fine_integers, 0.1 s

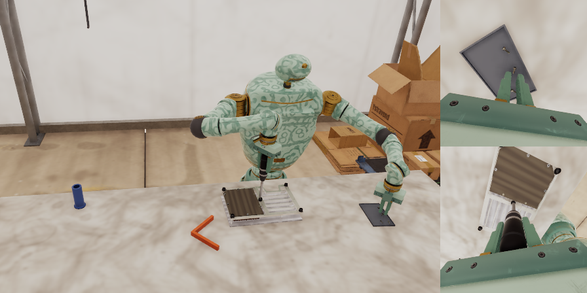R 483 -192 212, 0 0 -100, -82 -57 0, 34. L 605 324 33, 0 0 -100, 72 69 0, 11. Base. Camera 1696 -625 1013, -86 17 -49, 17 98 4
48330,-19211,21174,27785,-14593,33,3424,60517,32375,3257,-12277,-28894,44,1150,0,0,0

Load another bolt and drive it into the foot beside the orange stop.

48305,-19211,21285,27787,-14597,33,0,60475,32358,2988,-12277,-28882,37,1150,0,1,0
